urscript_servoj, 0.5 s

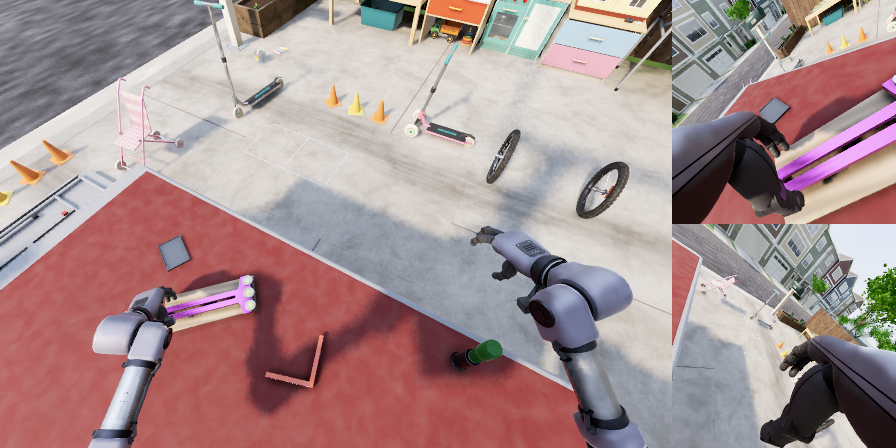R joints 0 38 122 38 -64 -1, 509 -359 1027, 25 0 -97, 91 35 24, 72, tips 15 3 124, 24 90 126, 5 90 125, -11 40 66, -27 38 59. L joints -7 28 91 12 -50 28, 446 479 812, 1 0 -100, -94 -35 0, 55, tips 15 -11 124, 24 -82 125, 5 -82 125, -14 -82 121, -36 -83 109. Torso joints 528. Base. Head 0 58. Camera 229 0 1627, 53 0 -85, 0 -100 0
servoj([0.0035, 0.6629, 2.1220, 0.6639, -1.1138, -0.0234]) # right
rq_move(64) # right
set_thumb([0.015, 0.003, 0.124]) # right
set_index([0.024, 0.090, 0.126]) # right
set_middle([0.005, 0.090, 0.125]) # right
set_ring([-0.011, 0.040, 0.066]) # right
set_little([-0.027, 0.038, 0.059]) # right
servoj([-0.1167, 0.4929, 1.5932, 0.2111, -0.8764, 0.4801]) # left
rq_move(108) # left
set_thumb([0.015, -0.011, 0.124]) # left
set_index([0.024, -0.082, 0.125]) # left
set_middle([0.005, -0.082, 0.125]) # left
set_ring([-0.014, -0.082, 0.121]) # left
set_little([-0.036, -0.083, 0.109]) # left
set_torso([0.528])
set_base([0.000, 0.000, 0.0000])
set_head([-0.0014, 1.0121])

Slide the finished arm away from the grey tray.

servoj([0.0038, 0.6623, 2.1221, 0.6631, -1.1144, -0.0236]) # right
set_index([0.025, 0.091, 0.125]) # right
servoj([-0.1439, 0.5688, 1.7395, 0.2481, -0.9914, 0.5398]) # left
rq_move(106) # left
set_ring([-0.014, -0.083, 0.121]) # left
set_little([-0.035, -0.082, 0.109]) # left
set_base([0.000, 0.000, 0.0001])
set_head([0.0013, 1.0125])
